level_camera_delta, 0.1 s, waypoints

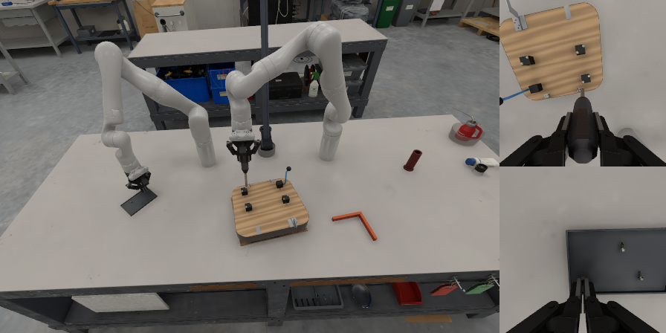R -576 900 777, 0 100 0, -65 0 -76, 2. L -55 669 730, -1 100 -1, -100 -1 -3, 30. Camera 929, -3 71 71, 100 5 0

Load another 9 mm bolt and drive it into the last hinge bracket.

R504479498501500501498 L502507500500500500489
